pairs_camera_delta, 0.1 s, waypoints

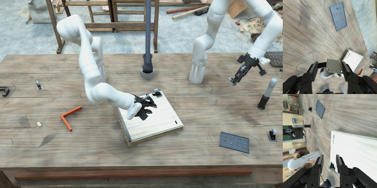R 45 71 1165, 69 23 68, -58 73 35, 32. L 504 -76 1248, -38 79 49, -60 19 -77, 60. Camera 1812, 0 -73 -69

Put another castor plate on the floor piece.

R: position x=+11 y=+5 z=+10 rotation rx=+0.4 ry=+0.7 rz=+0.3 | L: position x=-54 y=+20 z=-22 rotation rx=+3.5 ry=-12.5 rz=-3.0 grip=-10
